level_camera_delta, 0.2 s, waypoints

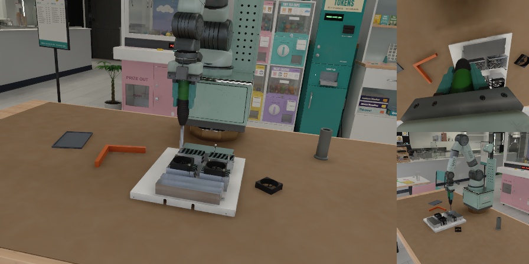R -28 241 948, 0 100 0, 98 0 -21, 37. Camera 428, 2 33 94, 100 -7 0

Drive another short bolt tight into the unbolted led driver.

R501500500500501500463
